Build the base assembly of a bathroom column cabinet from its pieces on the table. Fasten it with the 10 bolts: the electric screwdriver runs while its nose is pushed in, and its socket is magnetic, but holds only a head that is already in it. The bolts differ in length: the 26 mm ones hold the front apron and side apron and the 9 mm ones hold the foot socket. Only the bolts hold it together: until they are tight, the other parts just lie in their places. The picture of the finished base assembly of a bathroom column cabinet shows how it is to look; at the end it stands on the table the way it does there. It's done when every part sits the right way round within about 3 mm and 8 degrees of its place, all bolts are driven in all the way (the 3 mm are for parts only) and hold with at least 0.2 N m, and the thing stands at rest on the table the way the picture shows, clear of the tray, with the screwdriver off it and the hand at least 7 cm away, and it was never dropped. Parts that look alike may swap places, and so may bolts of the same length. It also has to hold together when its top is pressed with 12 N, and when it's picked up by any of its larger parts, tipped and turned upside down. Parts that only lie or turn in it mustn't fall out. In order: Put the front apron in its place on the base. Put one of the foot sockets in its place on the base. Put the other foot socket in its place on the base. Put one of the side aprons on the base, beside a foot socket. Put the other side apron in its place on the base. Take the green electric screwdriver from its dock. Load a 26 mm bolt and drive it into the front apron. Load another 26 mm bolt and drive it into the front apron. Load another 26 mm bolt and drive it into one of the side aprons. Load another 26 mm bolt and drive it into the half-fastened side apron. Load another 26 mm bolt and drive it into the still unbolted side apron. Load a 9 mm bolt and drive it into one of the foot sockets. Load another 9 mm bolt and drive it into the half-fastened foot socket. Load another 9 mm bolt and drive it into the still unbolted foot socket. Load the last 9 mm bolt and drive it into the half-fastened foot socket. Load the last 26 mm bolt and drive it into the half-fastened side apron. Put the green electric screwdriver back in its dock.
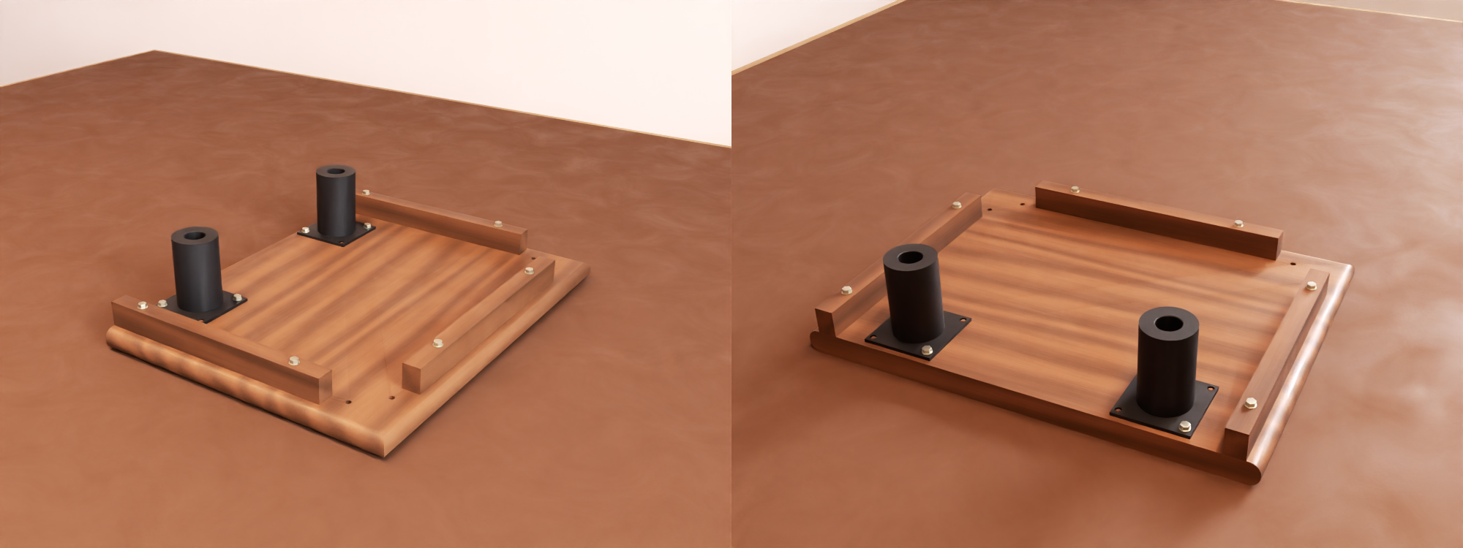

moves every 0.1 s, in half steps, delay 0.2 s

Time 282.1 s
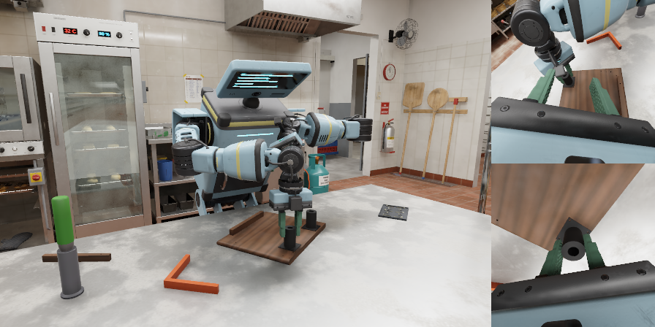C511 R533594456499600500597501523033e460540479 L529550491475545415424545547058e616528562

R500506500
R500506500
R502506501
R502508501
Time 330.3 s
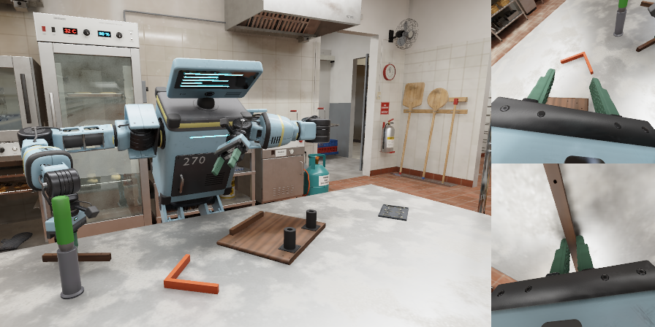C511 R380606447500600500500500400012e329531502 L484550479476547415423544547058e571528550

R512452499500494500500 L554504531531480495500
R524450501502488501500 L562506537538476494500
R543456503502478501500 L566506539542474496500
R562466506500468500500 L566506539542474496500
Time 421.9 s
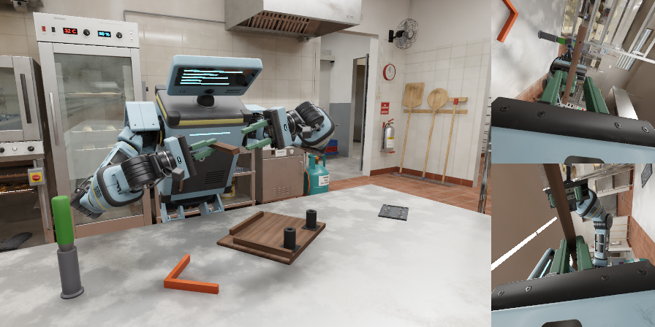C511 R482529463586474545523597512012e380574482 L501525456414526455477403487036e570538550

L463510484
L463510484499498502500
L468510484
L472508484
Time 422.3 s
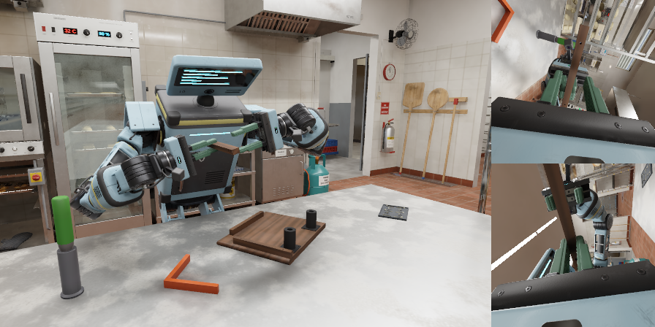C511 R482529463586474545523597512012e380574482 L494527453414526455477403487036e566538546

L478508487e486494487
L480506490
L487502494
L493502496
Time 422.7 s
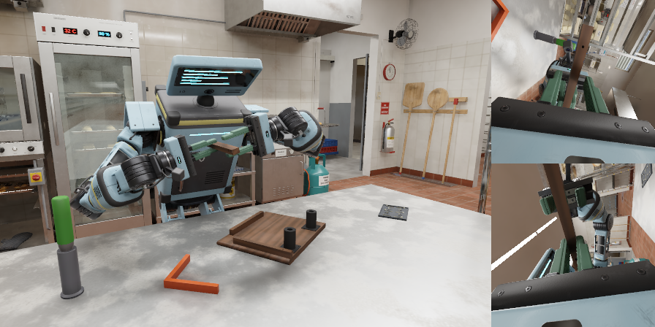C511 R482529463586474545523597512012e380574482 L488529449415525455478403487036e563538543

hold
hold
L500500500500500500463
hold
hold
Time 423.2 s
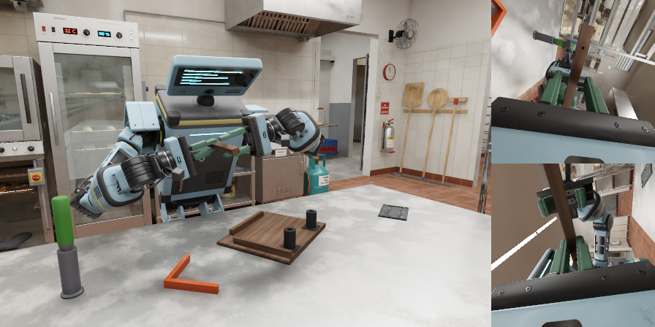C511 R482529463586474545523597512012e380574482 L487529449415525454478403487036e561538542

hold
hold
hold
hold
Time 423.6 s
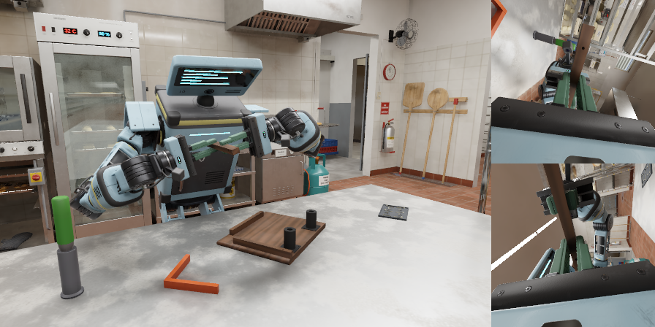C511 R482529463586474545523597512012e380574482 L487529449415525454478403487012e561538542

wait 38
R500500500500500500517
hold
hold
hold
R500500500500500500507
hold
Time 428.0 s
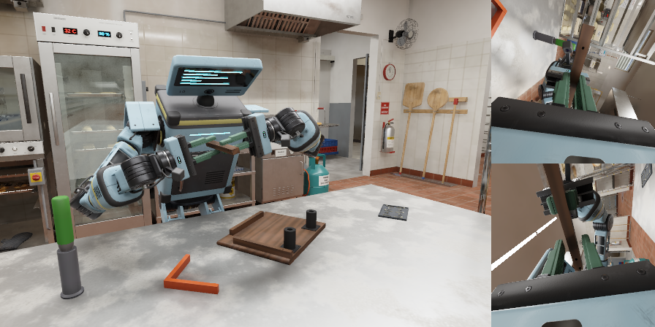C511 R482529463586474545523597512029e380574482 L487529449415525454478403487012e561538542

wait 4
R499502497
R492504494
R483506489
R469510485 L502500501
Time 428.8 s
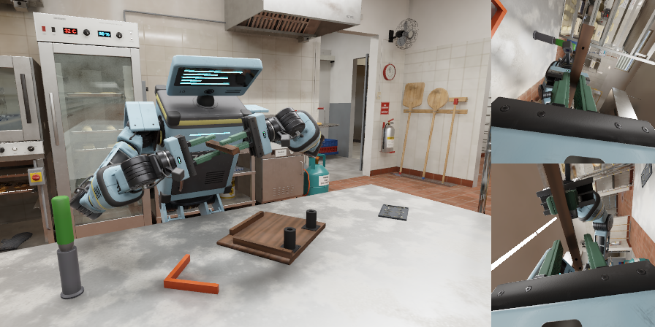C511 R482529463586474545523597512036e380574482 L487529449415525454478403487012e561538542

R460512481 L505500503501500498500
R458512477e486506511 L512502508
R463512480 L523506518503498495500
R474510485e500512509 L537516529508494488500
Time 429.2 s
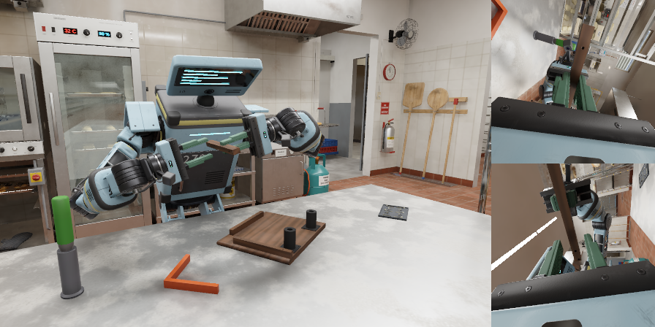C511 R476531460586474545523597512036e376575483 L487529449415526454478403487012e562538543

R485504490 L549530542514492480500
R493502496 L557546552520488472500
L561558557525484468500e551452554
L568564558527484464500
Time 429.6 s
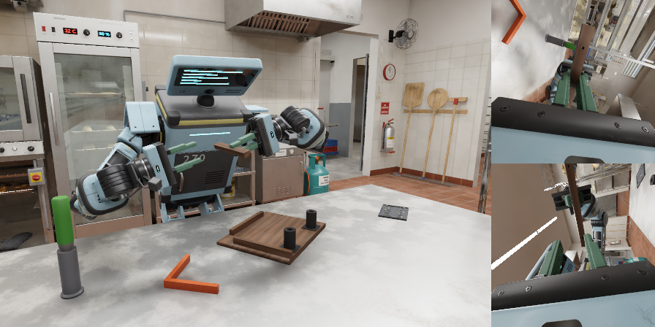C511 R470533456586474545523597513036e376577485 L495533455419536453470407481012e569536549

L571568559527484462500
L568570562530484461500e529458541
L567564564529484463500
L567562564531482464500
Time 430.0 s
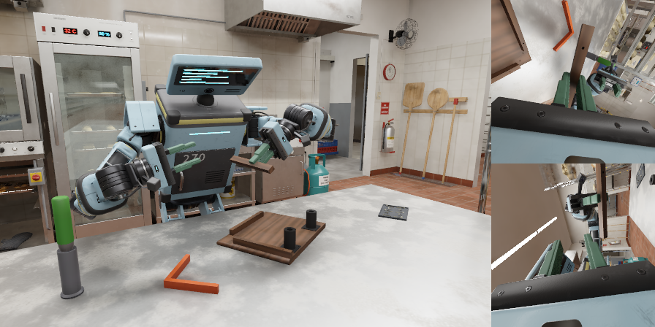C511 R469533456586474545523597512036e375576485 L509547468438563453451423459012e579527560

R500496500498500499500 L567560564534482467500e511470523
Re505500504 L566564566535482468500
L565562567537484469500
L565558567537484469500
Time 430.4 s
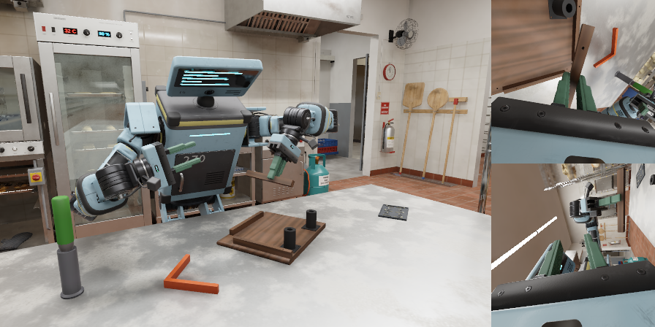C511 R469533456585474545523597512036e375577485 L524561482464586465441449437012e583519567

L561562566536484471500
L553550555530486475500
L543540543523488480500
L532528531518492486500
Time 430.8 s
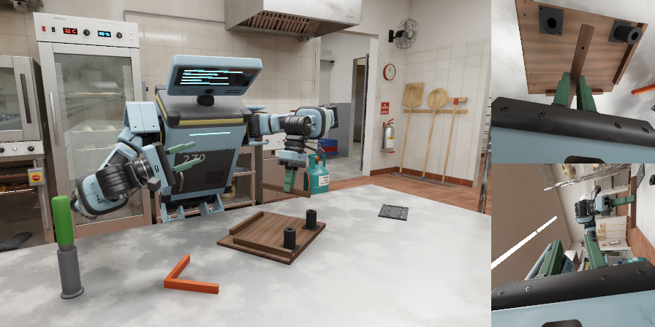C511 R469533456585474545523597512036e376577485 L538574496488598487443482420012e584516570

L520516519511496492500
L507508508
L501502503
L500500500500500500500
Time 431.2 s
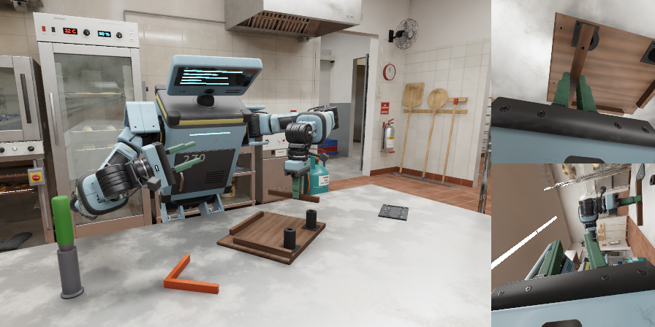C511 R469533456585474545523597512036e376577485 L546581504500600500447500415012e584517570

hold
hold
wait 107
L503506504
L507516508
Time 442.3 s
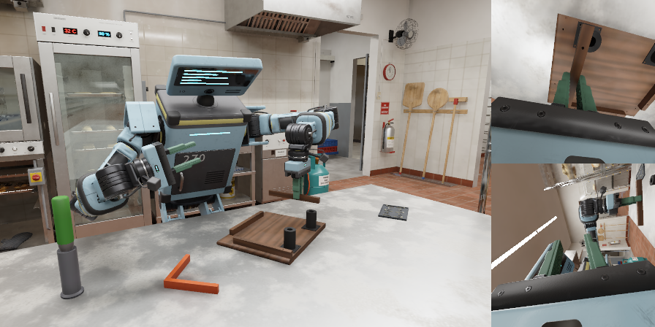C511 R469533456585474545523597512036e376577485 L546581504500600500447500415012e584517570

L515530514
L523538518
L523544520
L521550521500498500500e510516520
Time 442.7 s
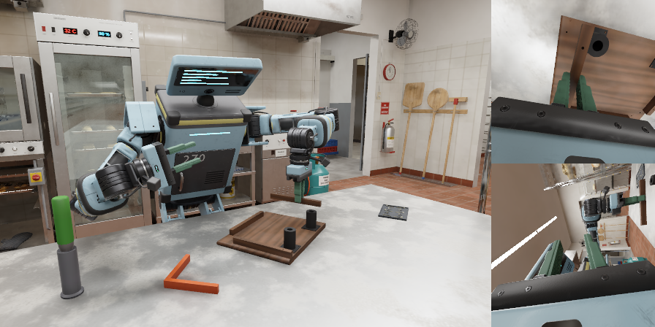C511 R469533456585474545523597512036e376577485 L548586506500600500447500415012e586519572

L516548517
L511540510
L505532504
L502524501
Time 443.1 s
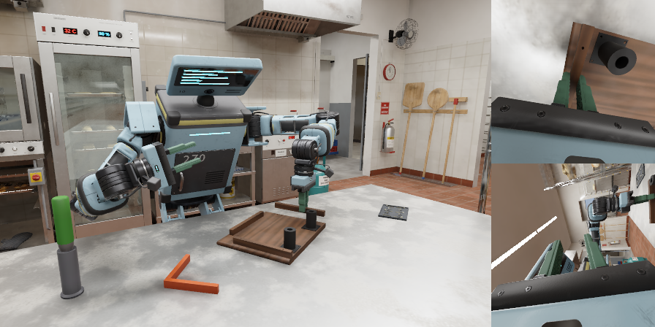C511 R469533456585474545523597512036e376577485 L552596510500600500448500415012e588523576

L500516500
L498510499
hold
L500502500
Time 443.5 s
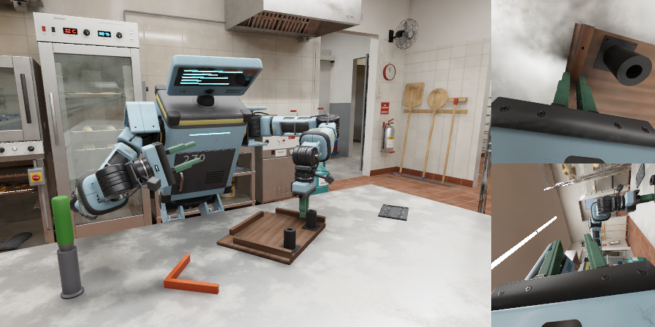C511 R469533456585474545523597512036e376577485 L553601510500600500448500415012e588526576

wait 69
L500502500
L500506500
L500506500
L500506500
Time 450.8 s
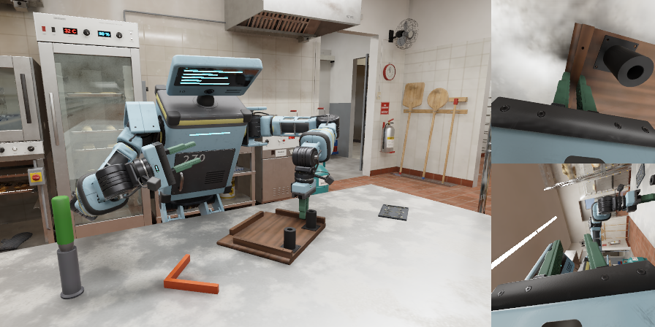C511 R469533456585474545523597512036e376577485 L552601510500600500448500415012e588526576

L500506500
hold
L500506500
hold
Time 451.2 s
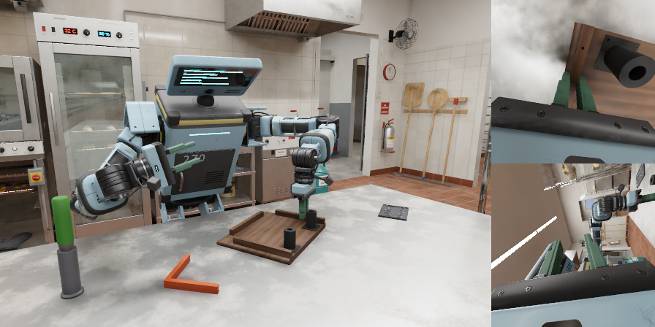C511 R469533456585474545523597512036e376577485 L552602510500600500448500415012e588527576

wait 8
Le502578519
hold
R502502501 L502506501499500502500
hold
hold
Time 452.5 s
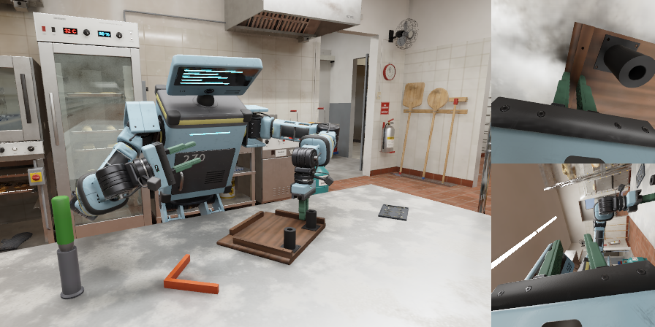C511 R469533456585474545523597512036e376577485 L552602510500600500448500415012e588536578

hold
hold
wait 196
R499500497500500500504 L500506500500500500515
R494502495497498505500
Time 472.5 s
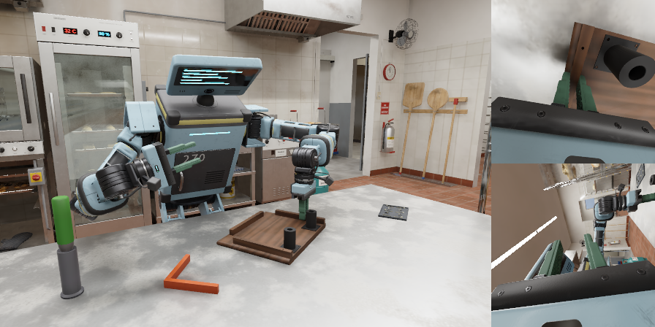C511 R469533457585474545523597512036e376577485 L552602510500600500447500415012e588536578

R487502489493496510505 L500504500500500500513
R475504483487494518500
R465508476481490526504
R455508469475488532500 L500498500
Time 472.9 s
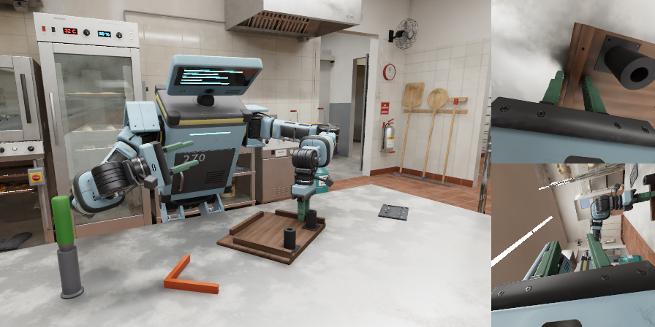C511 R467533455586480548517598509044e375575484 L552603510500600500447500415032e588537578

R449508464473486536504
R442510463472484540500 L500488500
R440512464471484541504 L500476500
R437510465470486539500 L500462500
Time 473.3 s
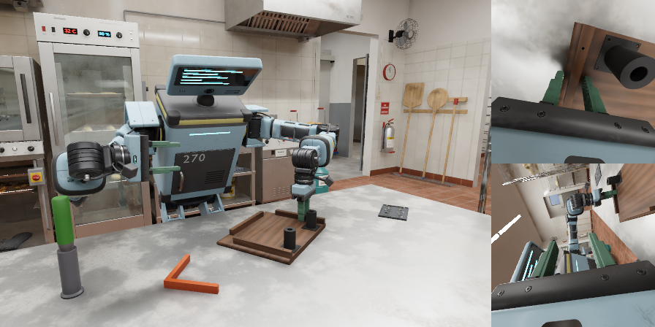C511 R457535448582511557493599491052e373562477 L552602510500600500447500415032e588536578

R438508463470486539500 L500450500
R439506461470486539500e506422478 L500448500
R442506463469486536500e496410485 L500452500
R446506465470486530500e486408493 L500464500
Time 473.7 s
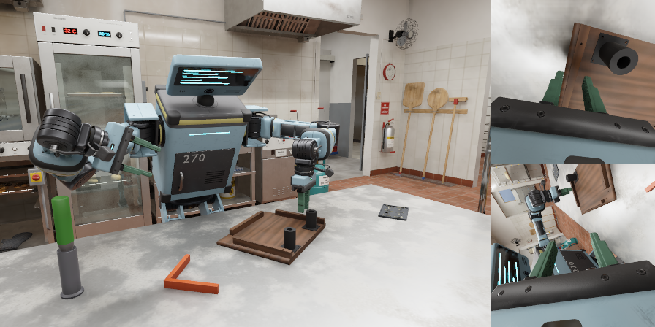C511 R443537440567546559467589467056e375547470 L552593510500600500447500415032e588533578

R450506465472488526506e485412499 L500476500
R449508464472490526504e488424503 L499490502
R446504460465488525500e493428505 L501492498
R440506455462486528500e496442507
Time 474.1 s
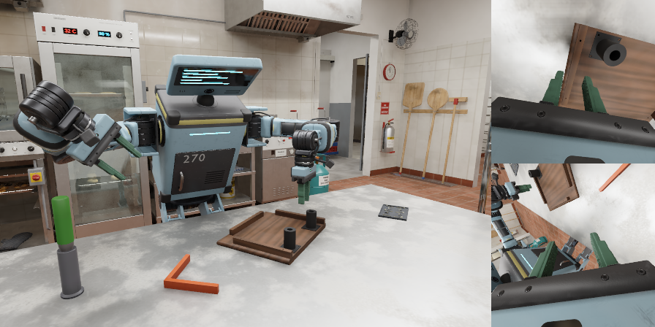C511 R432538432548571551454570446061e373528468 L552586510500600500447500415032e589530579

R437502451459484529500 Le501500498
R437508451461486530500e492466507
R436504453461486530500 Le504510500
R440494455460484527505e483474512
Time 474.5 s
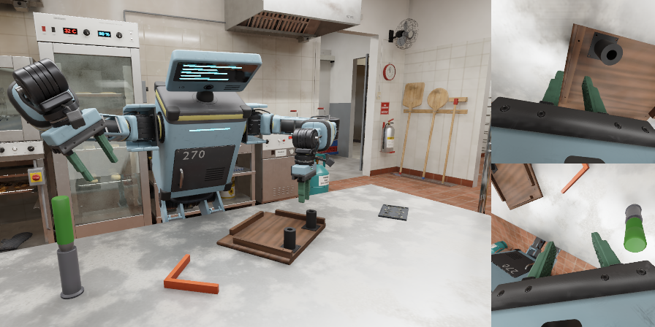C511 R418540422527591532449542425060e372515470 L552587510500600500447500415032e588528579

R444512459467488526500 Le503506499
R458508464472490520500
R470520474480492515500
R481528484488496510500
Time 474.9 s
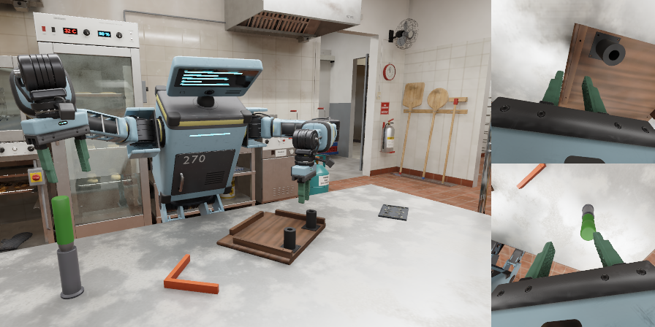C511 R406539412506599508452510413065e368510472 L552585510500600499447500415032e589530579

R492520494
R498514499497500501503
R500508500
R500502500500500500494
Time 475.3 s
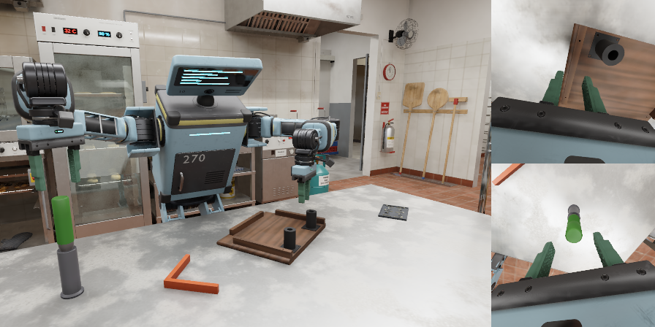C511 R402544410500600501454500411066e365511473 L552586510500600500447500415032e589529579

hold
hold
hold
hold
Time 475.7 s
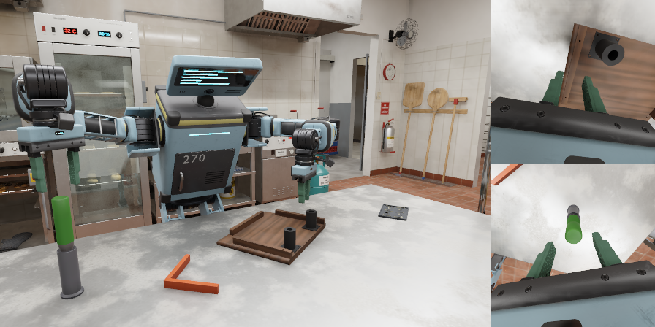C511 R402545410500600500454500411062e365512473 L552586510500600500447500415032e589529579

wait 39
R500506500
R500512500
R498524499
R498536499
R498546499
R499554502
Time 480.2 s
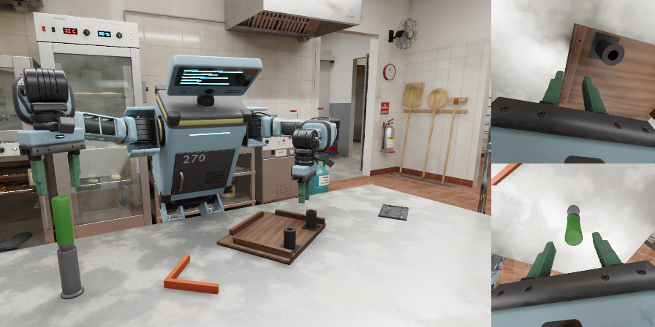C511 R402547410500600500454500411062e364513473 L552586510500600500447500415032e589529579

R499558502
R498558499
R498552499
R497544501
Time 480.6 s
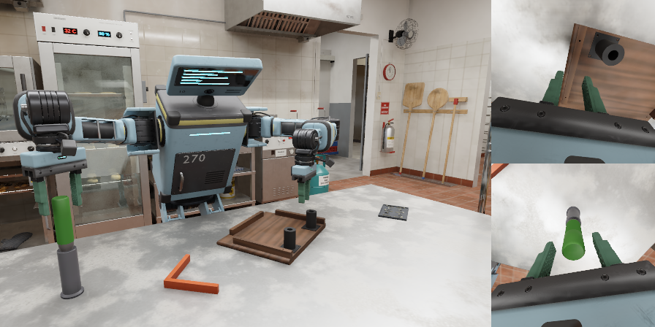C511 R402559410500600500454500411062e362518474 L552586510500600500447500415032e589529579

R500534500
R502524501
R502514501
R500510500
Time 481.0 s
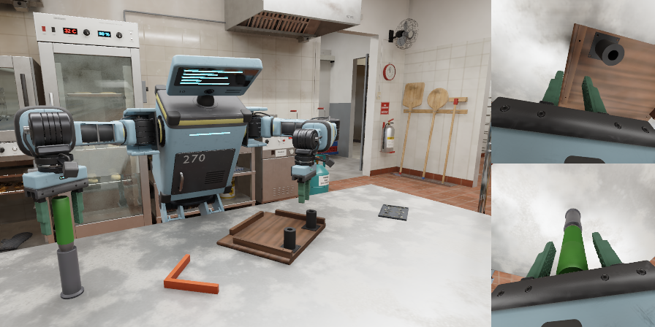C511 R401569410500600500454500411062e360522474 L552586510500600500447500415032e589529579

hold
hold
R500500500500500500460
R500500500500500500460
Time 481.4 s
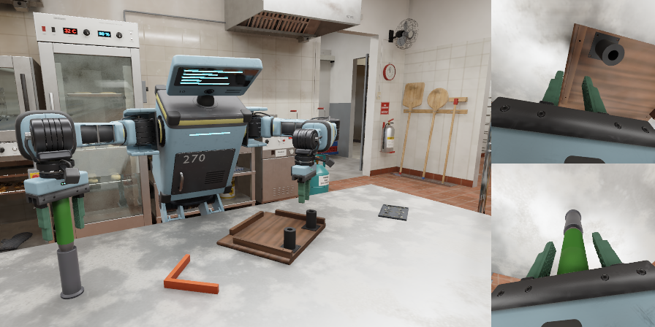C511 R402571410500600500454500411062e360523474 L552586510500600500447500415032e589529579

R500500500500500500460
R500500500500500500460
R502500501500500500490
R502500501500500500490
